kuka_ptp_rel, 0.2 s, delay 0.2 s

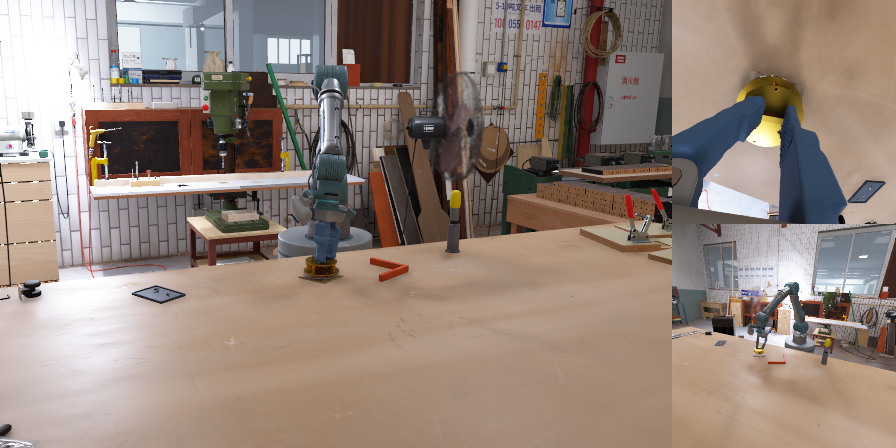R joints 23 21 112 -8 40 132, 493 -221 61, 7 -13 -99, 50 -85 15, 25. Torso joints 5. Base. Camera 2068 -883 534, -89 40 -22, 41 91 1

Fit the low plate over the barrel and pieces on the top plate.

PTP_REL {A1 -0.15, A2 0.16, A3 -0.24, A4 -0.03, A5 0.10, A6 0.17}
GRIP(16.3)
